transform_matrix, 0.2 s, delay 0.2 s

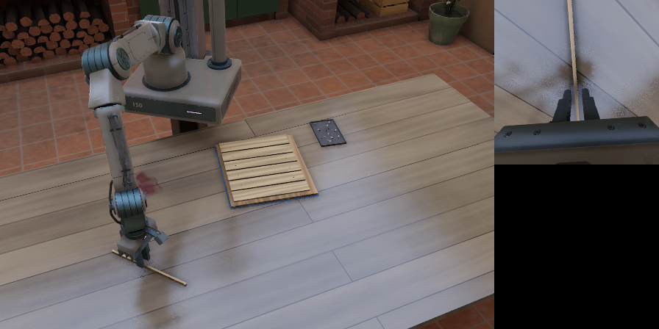R 661 131 35, 0 0 -100, 98 -21 0, 17. Base. Camera 1377 596 1097, -73 -17 -66, -23 97 0
matrix: 0.214 0.977 0.004 0.661 0.977 -0.214 0.001 0.131 0.002 0.003 -1.000 0.035; gripper: 0.017
base: 0.000 0.000 0.000

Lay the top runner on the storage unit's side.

matrix: 0.240 0.971 0.004 0.659 0.971 -0.240 0.001 0.132 0.001 0.003 -1.000 0.030
